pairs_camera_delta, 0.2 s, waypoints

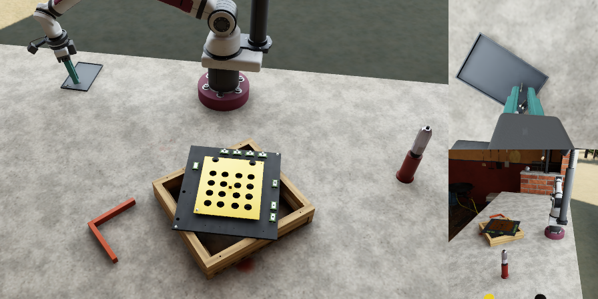R -504 -241 1501, 11 66 74, 29 69 -66, 15. Camera 966, 0 -68 -73

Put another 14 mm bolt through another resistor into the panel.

position x=-5 y=+2 z=-2 rotation rx=+0.8 ry=+1.6 rz=-1.3
